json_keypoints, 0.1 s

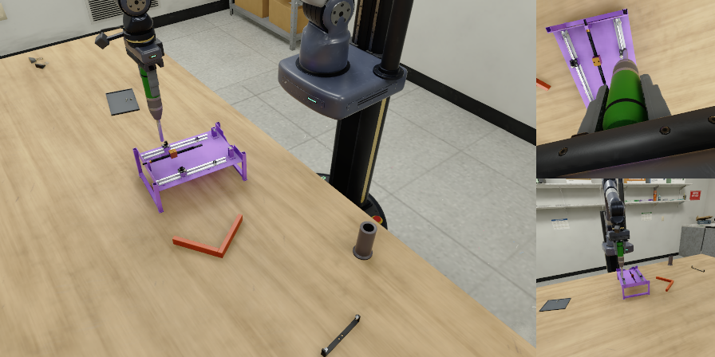R 577 -79 277, -2 0 -100, -3 -100 0, 37. Base. Camera 931 858 842, -45 -59 -67, -79 61 1
{"arm": {"points": [579.4, -78.6, 396.8, 577.7, -50.6, 276.8, 576.2, -107.3, 276.9]}, "base": [0.0, 0.0, 0.000]}

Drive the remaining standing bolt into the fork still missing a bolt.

{"arm": {"points": [571.6, -71.0, 411.2, 569.3, -61.2, 291.2, 568.8, -81.4, 291.3]}, "base": [0.1, 0.0, 0.000]}
